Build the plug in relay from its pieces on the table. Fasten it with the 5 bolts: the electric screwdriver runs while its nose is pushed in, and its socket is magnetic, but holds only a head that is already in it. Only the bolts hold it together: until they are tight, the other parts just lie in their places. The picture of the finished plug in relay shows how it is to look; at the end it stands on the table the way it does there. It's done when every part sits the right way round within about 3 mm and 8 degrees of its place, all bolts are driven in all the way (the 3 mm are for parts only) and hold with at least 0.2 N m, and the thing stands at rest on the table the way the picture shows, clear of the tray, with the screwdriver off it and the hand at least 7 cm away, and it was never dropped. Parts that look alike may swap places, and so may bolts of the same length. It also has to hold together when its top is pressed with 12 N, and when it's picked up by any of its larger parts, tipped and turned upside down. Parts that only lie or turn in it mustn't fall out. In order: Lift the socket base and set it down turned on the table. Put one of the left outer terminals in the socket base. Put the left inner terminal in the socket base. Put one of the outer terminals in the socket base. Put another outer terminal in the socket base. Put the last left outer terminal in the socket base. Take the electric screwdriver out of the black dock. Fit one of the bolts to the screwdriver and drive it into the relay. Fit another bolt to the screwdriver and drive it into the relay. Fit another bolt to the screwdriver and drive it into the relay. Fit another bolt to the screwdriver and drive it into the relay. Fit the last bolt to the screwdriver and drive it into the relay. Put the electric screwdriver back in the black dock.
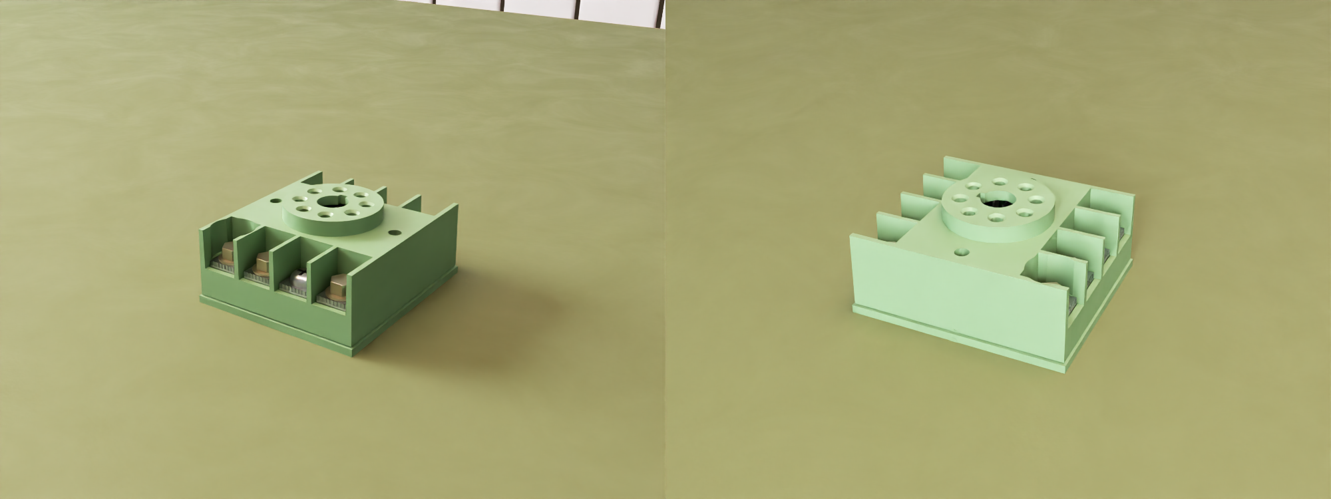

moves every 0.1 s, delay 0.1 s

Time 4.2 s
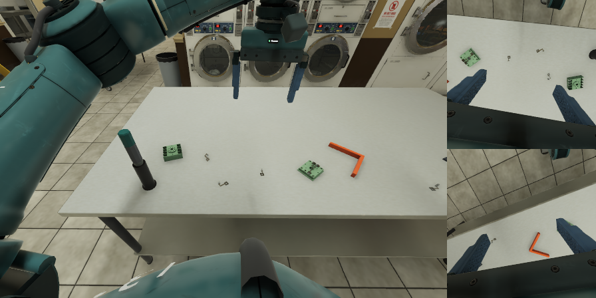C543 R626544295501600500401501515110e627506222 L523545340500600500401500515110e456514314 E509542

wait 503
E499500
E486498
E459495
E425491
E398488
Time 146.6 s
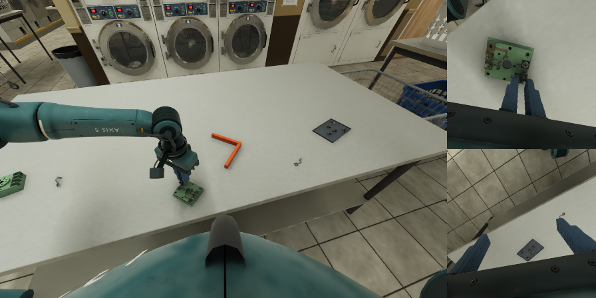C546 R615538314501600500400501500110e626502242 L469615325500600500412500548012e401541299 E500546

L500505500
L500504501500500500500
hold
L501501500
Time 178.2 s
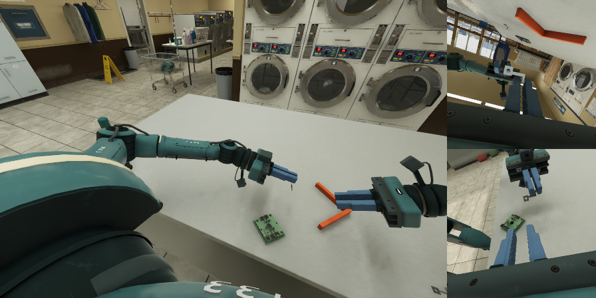C538 R572593314415543529536510593019e618561224 L556594332592515464534512593006e433566337 E539538

L530493477500500494500
L524496483500500497500
L517496488500500498500
L511497493
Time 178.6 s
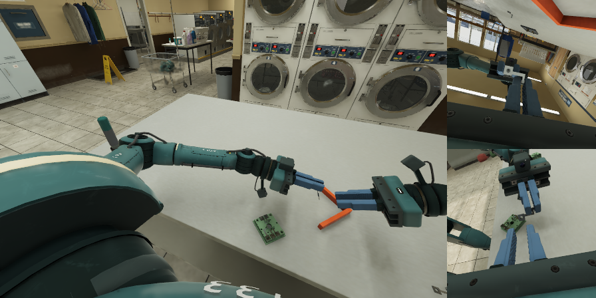C538 R572593314415543529536509593019e618561224 L569591323593507464536509593006e443573338 E539538

L505498497
hold
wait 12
R499501500
R497504501501499500500
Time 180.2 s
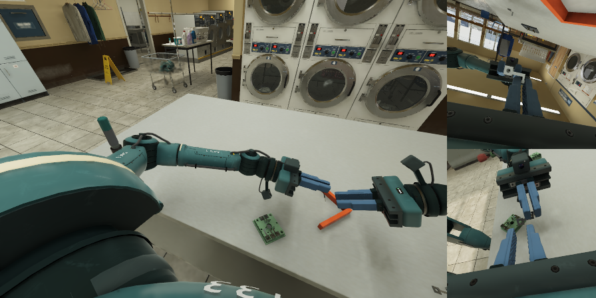C538 R572593314415543529536509593019e618561224 L570590322593507464535509593006e446573338 E539538

R494507502
R493507503
R493505502
R495503502
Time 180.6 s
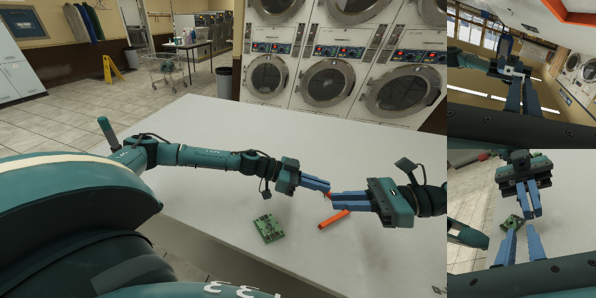C538 R570595315414543528535509593019e617563225 L570590322593507464535509593006e446573338 E539538

R496502502
R497501501e500498501
R497501500501500500500
hold
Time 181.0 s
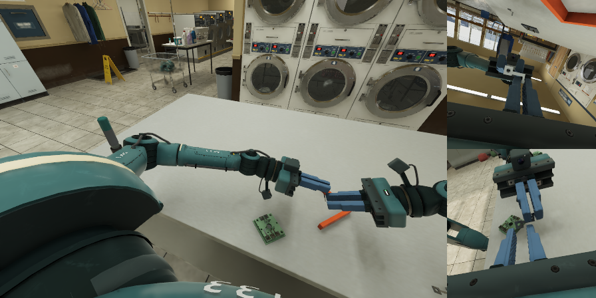C538 R568596316414543528535509593019e617563226 L570590322593507464535509593006e446573338 E539538

R499500500
R499500500
hold
hold
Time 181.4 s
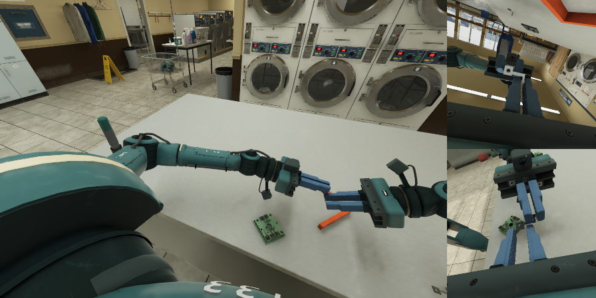C538 R568596316414543529535508593019e617563226 L570590322593507464535509593006e446573338 E539538

hold
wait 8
R500500501500500500497
hold
R500500500500500500497
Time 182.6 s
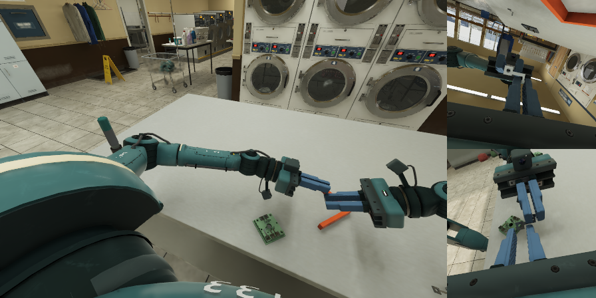C538 R568597316414543529535508593015e617563226 L570590322593507464535509593006e446573338 E539538

hold
R500500500500500500497
hold
hold
